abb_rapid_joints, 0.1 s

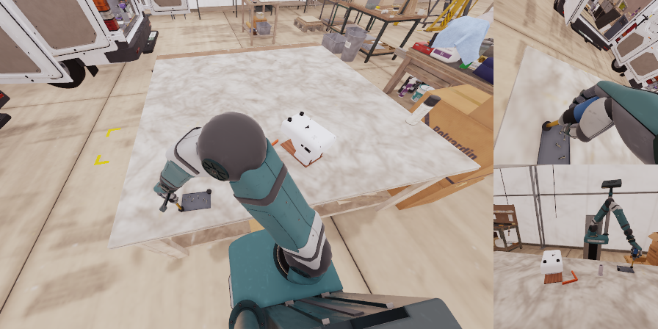R joints -53 28 116 3 -4, 370 428 144, -1 -9 -100, 56 83 -8, 28, tips 15 26 124, 24 69 125, 6 69 124. Torso joints 619. Base. Camera 12 160 802, 59 -10 -80, -17 -99 0
MoveAbsJ [-52.7,27.9,115.9,3.4,-4.1], vmax, fine, tool0;
g_MoveTo 27.7;
Set_thumb [14.8,26.1,124.0];
Set_index [23.8,69.0,125.0];
Set_middle [5.7,68.7,124.2];
Set_torso [618.7];
Set_base [0.0,0.0,0.0];

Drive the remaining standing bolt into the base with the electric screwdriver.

MoveAbsJ [-52.7,28.3,116.1,3.0,-4.1], vmax, fine, tool0;
g_MoveTo 12.7;
Set_thumb [18.4,54.5,113.8];
Set_index [22.1,56.2,121.9];
Set_middle [5.6,56.2,119.5];
